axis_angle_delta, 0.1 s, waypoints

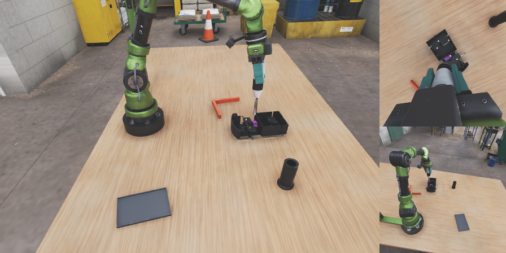R 451 -25 215, 21 -11 -97, -27 -96 5, 40. Camera 260 -793 579, -7 80 -60, 100 5 -5

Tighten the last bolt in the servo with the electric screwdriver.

position: -0.2 0.0 -0.2; gripper: 3.0
